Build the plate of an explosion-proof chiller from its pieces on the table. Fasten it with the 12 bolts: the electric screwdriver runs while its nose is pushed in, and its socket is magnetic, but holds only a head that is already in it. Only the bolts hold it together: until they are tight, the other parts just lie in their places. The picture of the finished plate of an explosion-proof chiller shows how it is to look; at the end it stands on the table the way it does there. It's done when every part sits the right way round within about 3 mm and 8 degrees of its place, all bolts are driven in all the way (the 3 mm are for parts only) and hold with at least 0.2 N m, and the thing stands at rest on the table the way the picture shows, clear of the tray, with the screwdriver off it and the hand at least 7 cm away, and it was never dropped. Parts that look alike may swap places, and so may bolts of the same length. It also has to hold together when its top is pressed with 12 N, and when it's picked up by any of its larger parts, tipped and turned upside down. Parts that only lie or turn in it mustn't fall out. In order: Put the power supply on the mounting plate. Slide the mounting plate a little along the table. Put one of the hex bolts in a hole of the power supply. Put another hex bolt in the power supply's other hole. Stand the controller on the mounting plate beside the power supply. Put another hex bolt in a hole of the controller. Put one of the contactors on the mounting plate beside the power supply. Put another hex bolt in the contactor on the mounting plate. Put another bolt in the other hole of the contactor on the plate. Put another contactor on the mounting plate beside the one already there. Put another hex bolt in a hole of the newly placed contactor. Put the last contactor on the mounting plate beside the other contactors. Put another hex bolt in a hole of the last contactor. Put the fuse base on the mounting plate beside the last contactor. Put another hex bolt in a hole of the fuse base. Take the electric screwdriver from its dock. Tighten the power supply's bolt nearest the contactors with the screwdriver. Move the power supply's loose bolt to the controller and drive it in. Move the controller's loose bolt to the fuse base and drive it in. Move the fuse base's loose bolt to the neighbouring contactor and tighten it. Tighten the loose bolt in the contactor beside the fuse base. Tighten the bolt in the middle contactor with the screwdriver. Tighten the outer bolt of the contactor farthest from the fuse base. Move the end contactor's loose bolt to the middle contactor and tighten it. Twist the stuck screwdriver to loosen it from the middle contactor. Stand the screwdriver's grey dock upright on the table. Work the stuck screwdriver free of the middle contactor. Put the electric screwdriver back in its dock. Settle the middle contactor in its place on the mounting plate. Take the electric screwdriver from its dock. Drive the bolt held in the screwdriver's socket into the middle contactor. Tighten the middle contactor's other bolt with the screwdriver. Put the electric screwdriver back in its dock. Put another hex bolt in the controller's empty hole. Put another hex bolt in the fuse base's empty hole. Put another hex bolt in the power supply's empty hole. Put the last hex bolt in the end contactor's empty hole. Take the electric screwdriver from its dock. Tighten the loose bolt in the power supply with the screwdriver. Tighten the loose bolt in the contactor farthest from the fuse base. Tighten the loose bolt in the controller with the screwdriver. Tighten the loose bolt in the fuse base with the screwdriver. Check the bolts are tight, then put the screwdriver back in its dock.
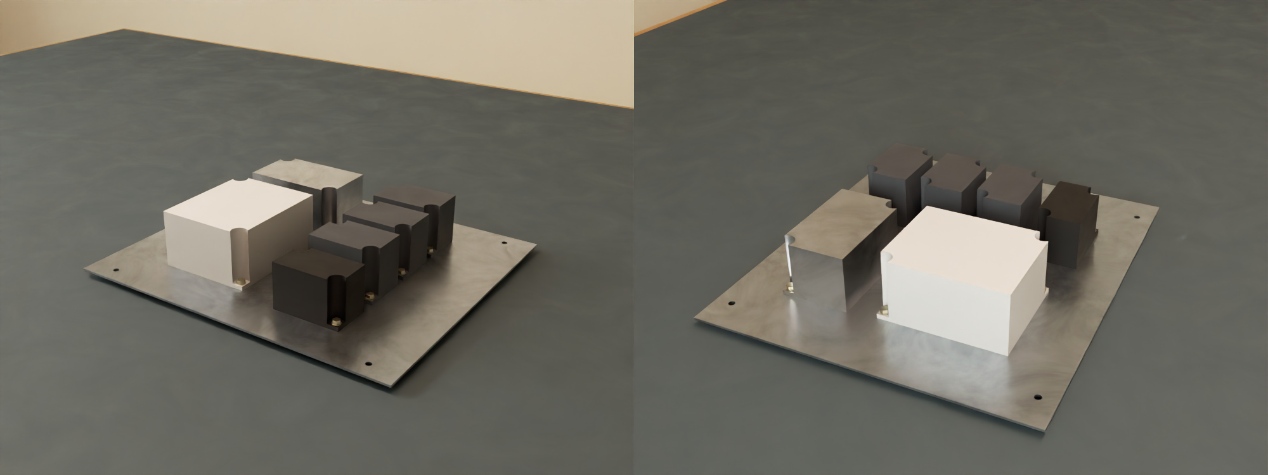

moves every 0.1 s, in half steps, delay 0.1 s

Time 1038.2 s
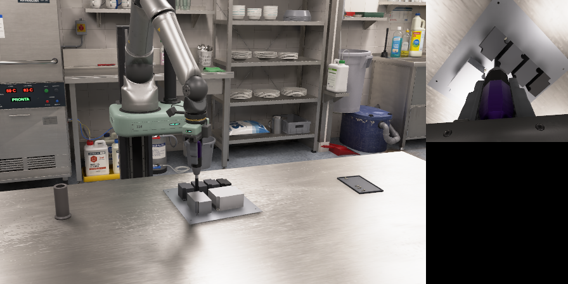C517 R490617578504600504533495594031e447489615

hold
R500496503
R500498503
R500500503
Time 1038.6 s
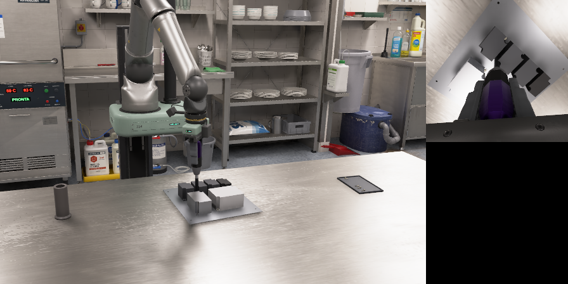C517 R490617578504600504533495594031e447490615

hold
hold
hold
hold
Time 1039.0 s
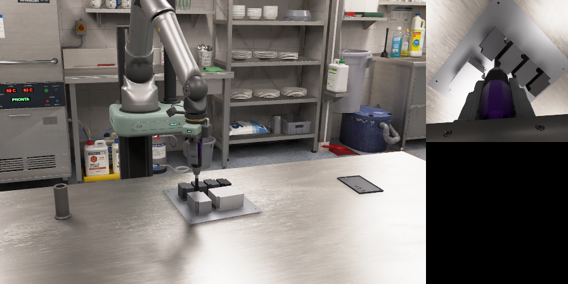C517 R490617578504600504533495594031e447490615

hold
hold
hold
hold
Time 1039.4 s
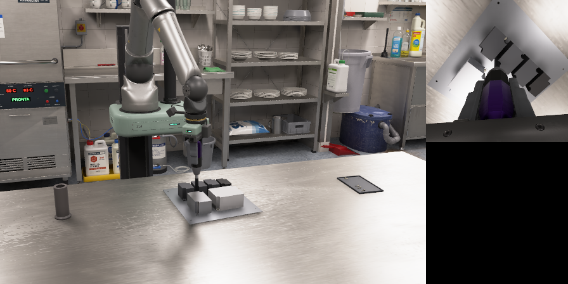C517 R490617578504600504533495594031e447490615

hold
hold
hold
hold
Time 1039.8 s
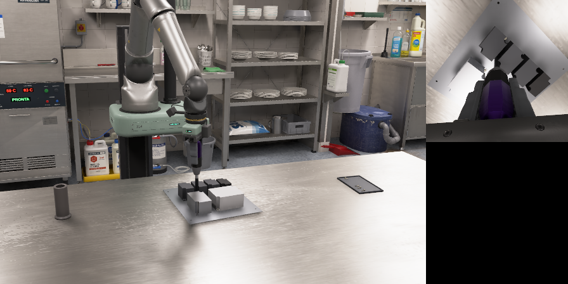C517 R490617578504600504533495594031e447490615

hold
hold
hold
hold
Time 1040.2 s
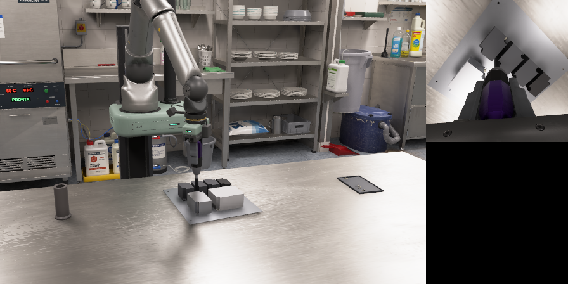C517 R490617578504600504533495594031e447490615

hold
hold
hold
hold
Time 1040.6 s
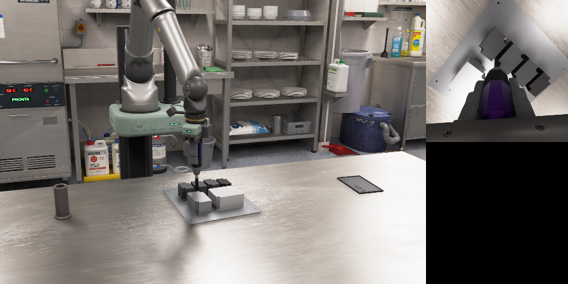C517 R490617578504600504533495594031e447490615

hold
hold
hold
hold
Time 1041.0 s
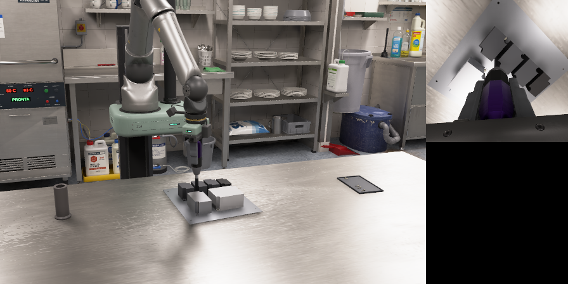C517 R490617578504600504533495594031e447490615

hold
hold
hold
hold
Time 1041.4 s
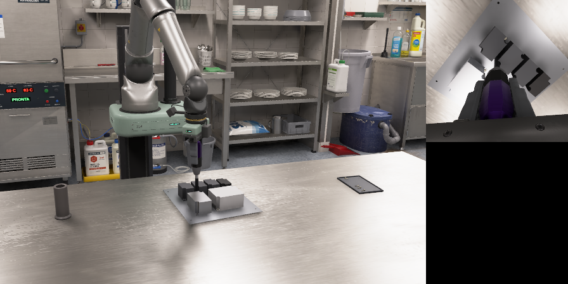C517 R490617578504600504533495594031e447490615

hold
hold
hold
hold
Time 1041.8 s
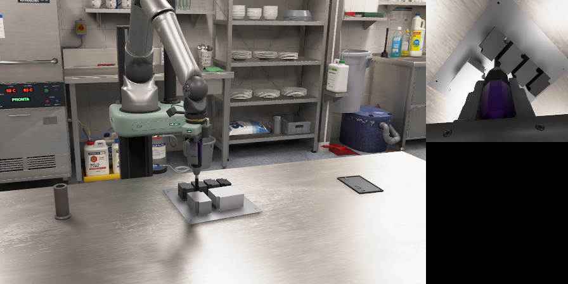C517 R490617578504600504533495594031e447490615

hold
hold
hold
hold
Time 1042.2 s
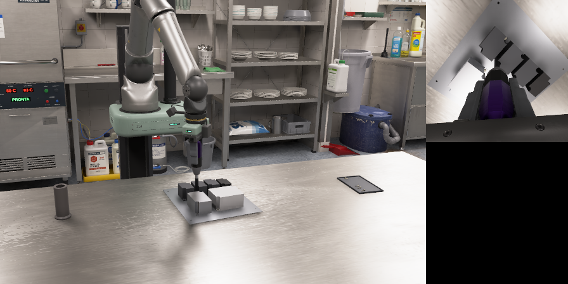C517 R490617578504600504533495594031e447490615

hold
hold
hold
hold
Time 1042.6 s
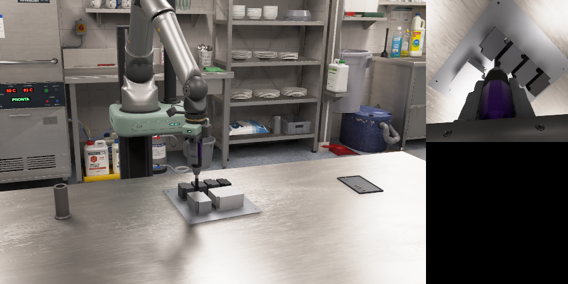C517 R490617578504600504533495594031e447490615

hold
hold
hold
hold
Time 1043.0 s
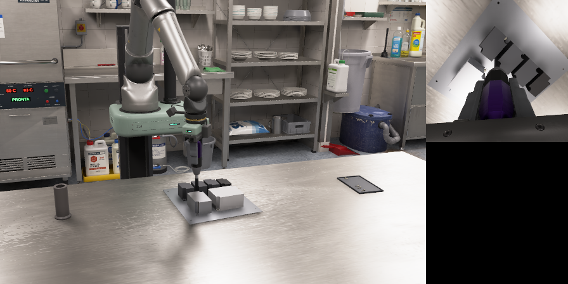C517 R490617578504600504533495594031e447490615

hold
hold
hold
hold
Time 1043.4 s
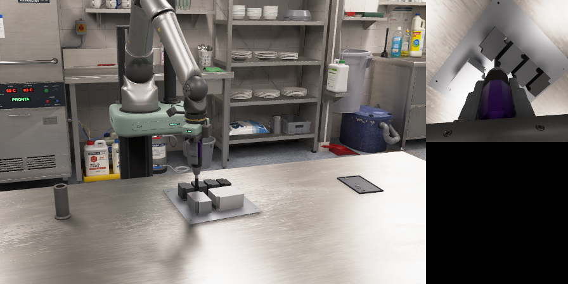C517 R490617578504600504533495594031e447490615

hold
R500496503
R500492503
R500488503
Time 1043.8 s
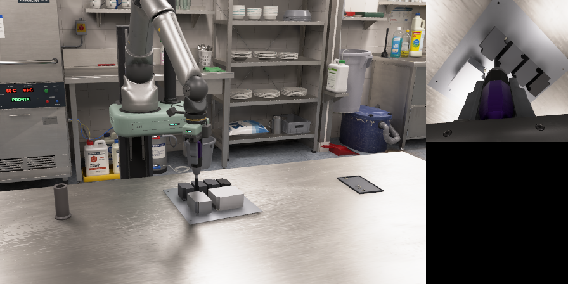C517 R490617578504600504533495594031e447490615

R501484502
hold
hold
hold
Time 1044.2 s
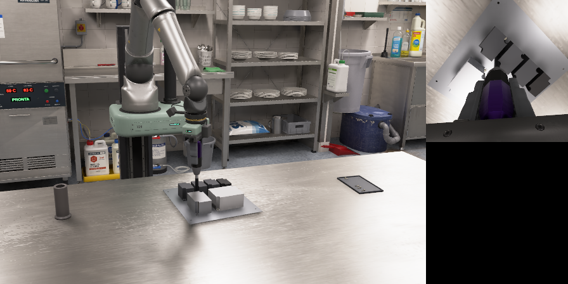C517 R490617578504600504533495594031e447489615

hold
hold
hold
hold
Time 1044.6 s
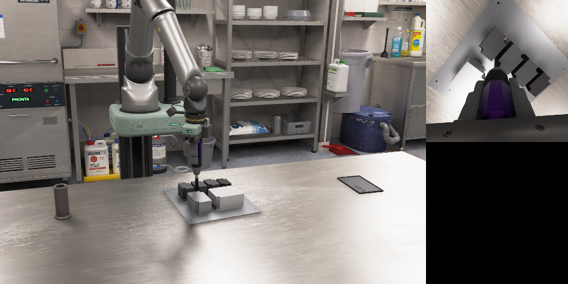C517 R490617578504600504533495594031e447489615

hold
hold
hold
hold
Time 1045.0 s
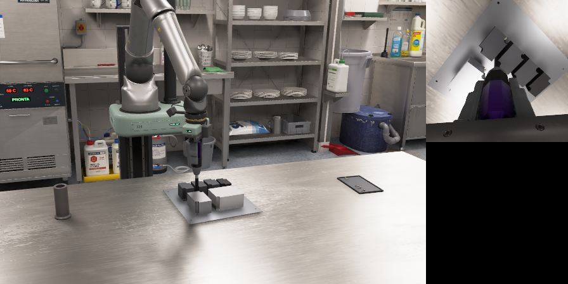C517 R490617578504600504533495594031e447489615

hold
hold
hold
hold
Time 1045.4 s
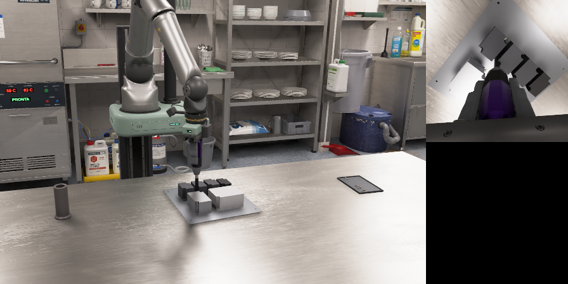C517 R490617578504600504533495594031e447489615

hold
hold
hold
hold
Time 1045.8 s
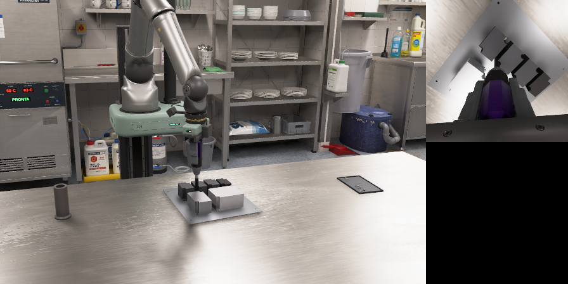C517 R490617578504600504533495594031e447489615

hold
hold
hold
hold
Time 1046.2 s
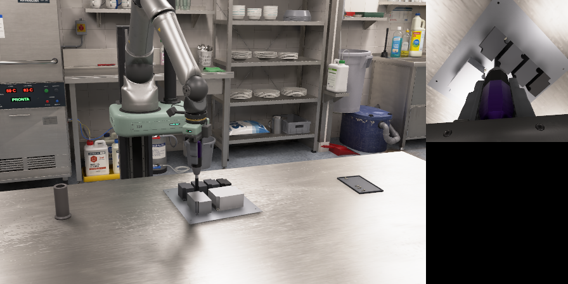C517 R490617578504600504533495594031e447489615

R501488502
R501492502
R501496502
R500500503
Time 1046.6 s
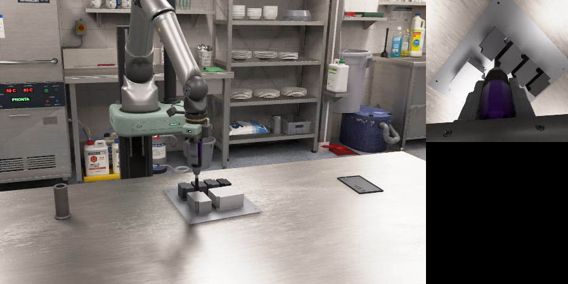C517 R490617578504600504533495594031e447489615

hold
hold
hold
hold
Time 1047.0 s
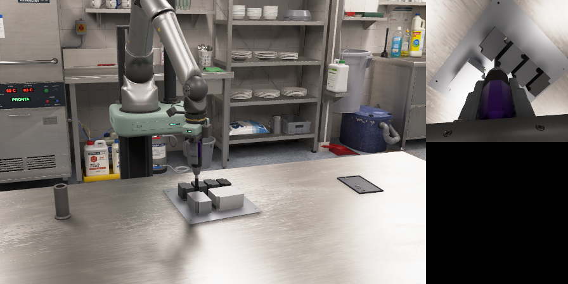C517 R490617578504600504533495594031e447490615

hold
hold
hold
hold
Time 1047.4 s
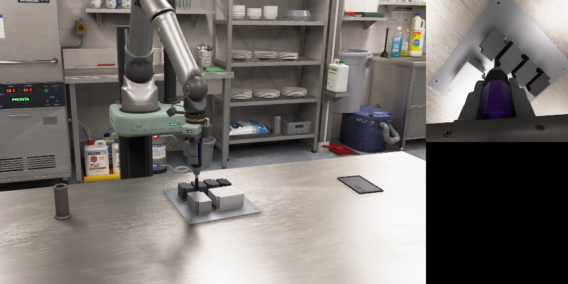C517 R490617578504600504533495594031e447490615

hold
hold
hold
hold
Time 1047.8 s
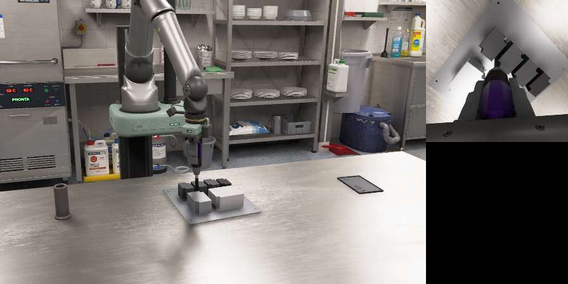C517 R490617578504600504533495594031e447490615

hold
hold
hold
hold
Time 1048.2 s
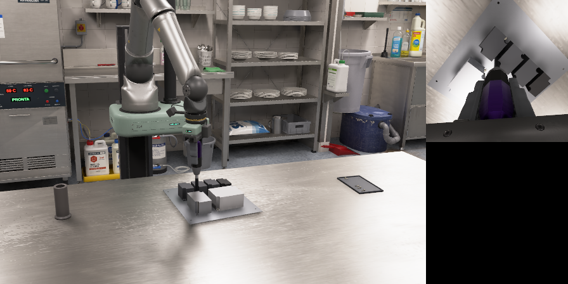C517 R490617578504600504533495594031e447490615

hold
hold
hold
hold
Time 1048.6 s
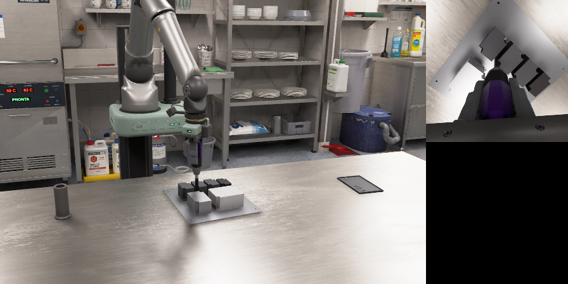C517 R490617578504600504533495594031e447490615

hold
hold
hold
hold
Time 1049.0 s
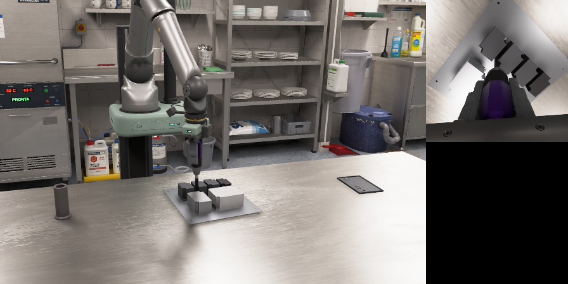C517 R490617578504600504533495594031e447490615

hold
hold
hold
hold
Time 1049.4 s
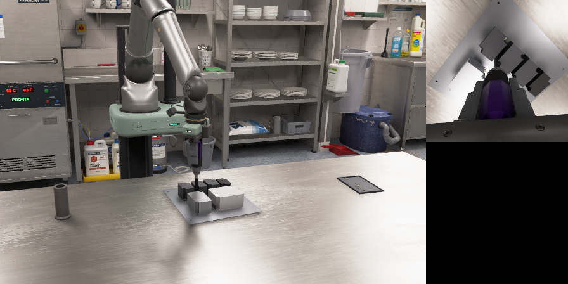C517 R490617578504600504533495594031e447490615

hold
hold
hold
hold
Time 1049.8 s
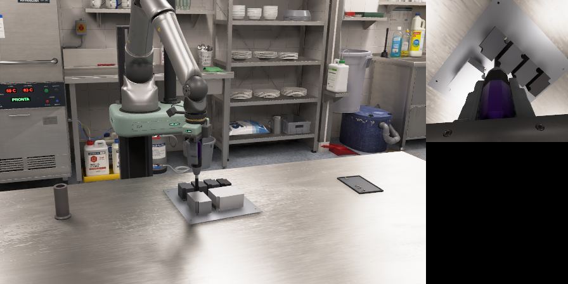C517 R490617578504600504533495594031e447490615

hold
hold
hold
hold
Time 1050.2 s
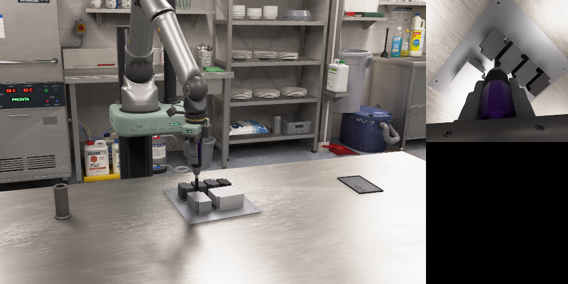C517 R490617578504600504533495594031e447490615

hold
hold
hold
hold
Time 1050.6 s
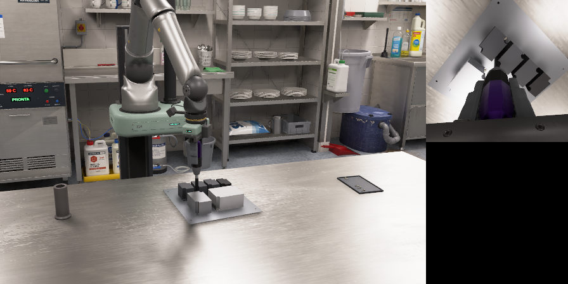C517 R490617578504600504533495594031e447490615

hold
R501500502496500498500
R501502502497500497500
R501502502496500495500
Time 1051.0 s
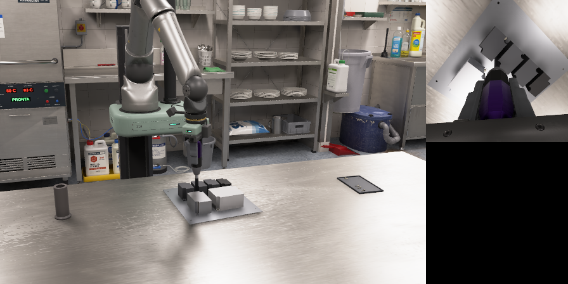C517 R490617578504600504533495594031e447490615

hold
hold
hold
hold
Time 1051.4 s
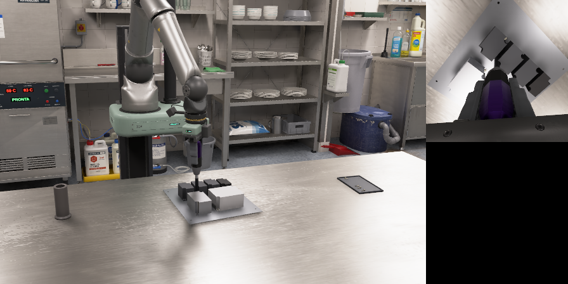C517 R490617578504600504533495594031e447490615

hold
hold
hold
hold
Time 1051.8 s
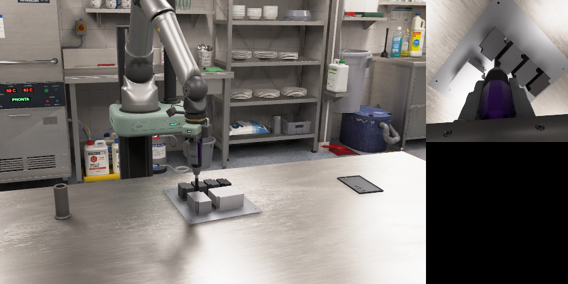C517 R490617578505600504533495594031e447490615

hold
hold
hold
hold
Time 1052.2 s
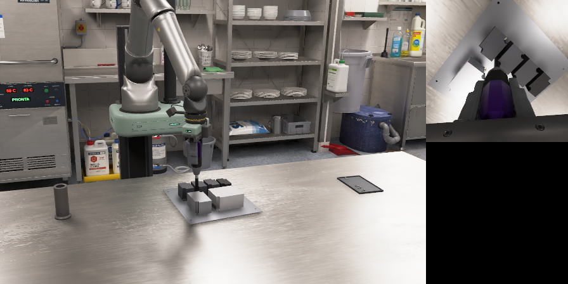C517 R490617578505600504533495594031e447490615

R503502500499500496500
R503506497
R503514495502500496500
R504518492506500495500
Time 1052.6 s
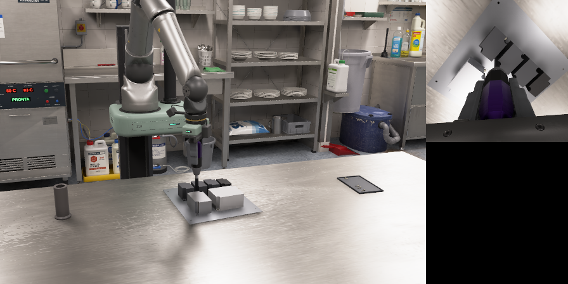C517 R490618578504600504533495594031e447490615

R502516490508502494500
R499512490506504492500
R497504490507502489500
R495498491
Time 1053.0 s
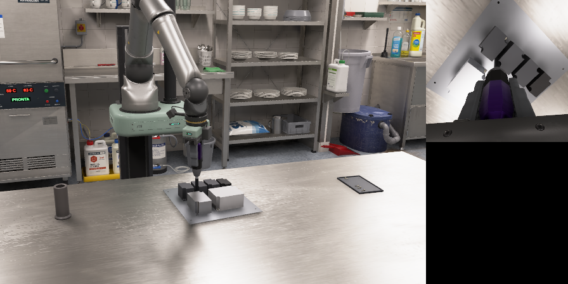C517 R490618577505600507533492594031e445492613

R495500494504502489500
R495506497501502489500
R496514498499502490500
R500520500498500491500
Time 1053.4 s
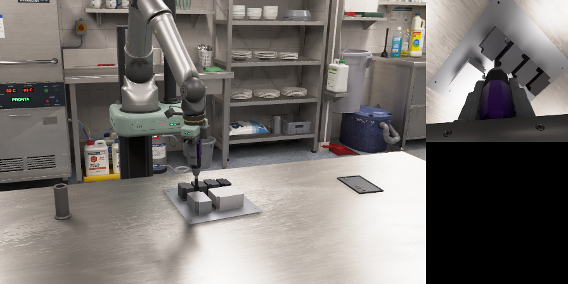C517 R490618577506600506533493594031e445491613

R501516502496500495500
R503512500497504497500
R501504502496502498500
R501496502
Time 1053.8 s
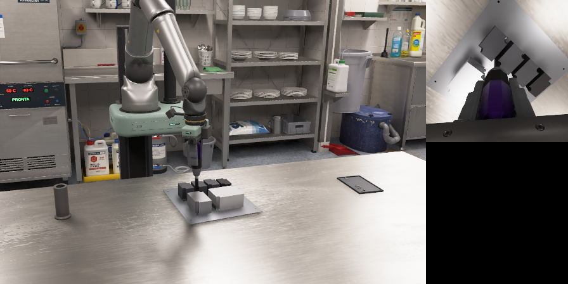C517 R491618578505600504533494594031e446490614

hold
R502506499500500497500
R502514496503500497500
R502520493506500498500
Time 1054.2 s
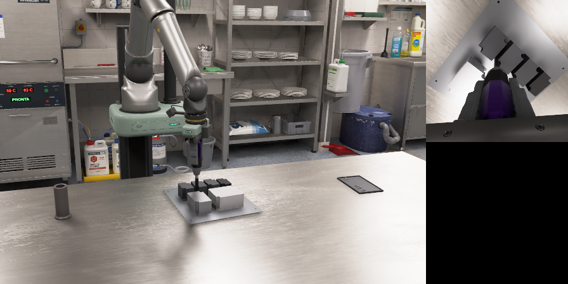C517 R491618578505600504533494594031e446490615

R499516490507502496500
R497514490508504494500
R495506491508502491500
R494498492505500490500
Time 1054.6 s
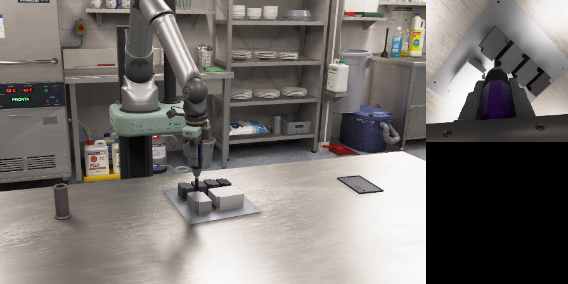C517 R491618577505600507533492594031e446492613

R493500495504502489500
R493506498502502490500
R496514498501502492500
R498520501498500494500
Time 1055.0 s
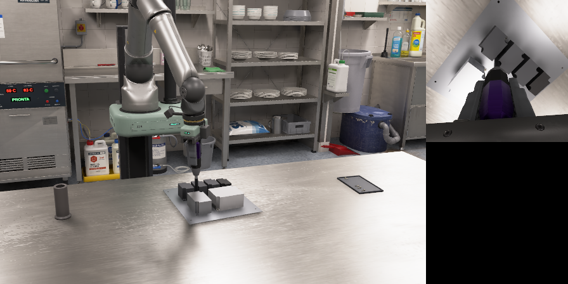C517 R490618577507600506533492594031e444491613

R500516503497502497500
R500512503497504497500
R501504504496502498500
R503498503
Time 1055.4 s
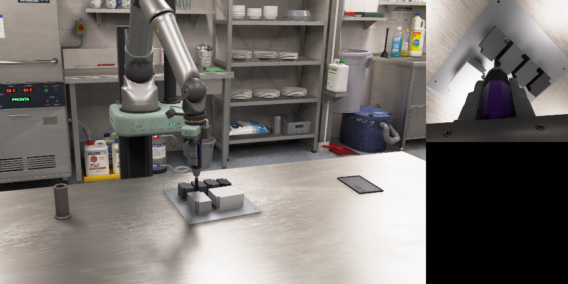C517 R490618578506600503533495594031e446490615

R501500502499500498500
R502506499500500497500
R502514496503500497500
R501520492506500498500
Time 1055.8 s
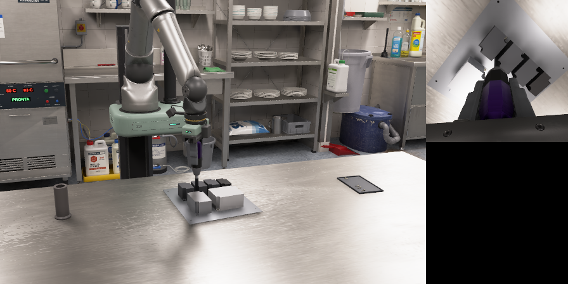C517 R491618578505600504533495594031e446490615

R499518490507500496500
R497514490508504494500
R495506491506502492500
R492498491505500490500
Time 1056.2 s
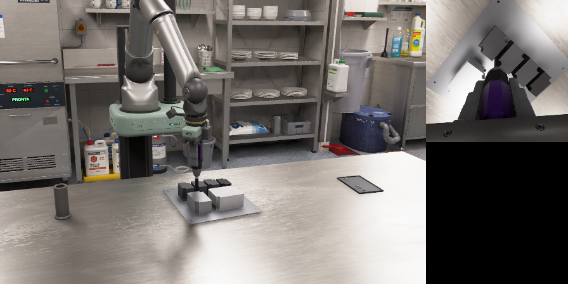C517 R491618577505600507533492594031e446492613

R492500494505502490500
R492506496502502490500
R494514500499502493500
R497518500498502494500
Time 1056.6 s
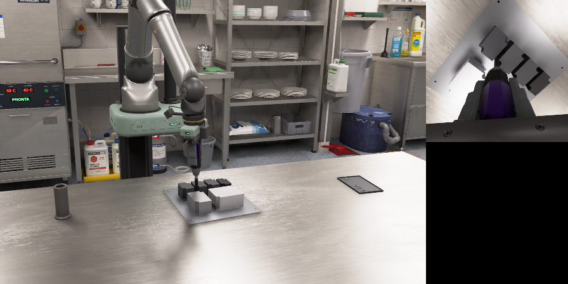C517 R490618577507600506533492594031e444491613

R498514501497502497500
R501512502496504498500
R501504502496502498500
R501496502496500498500
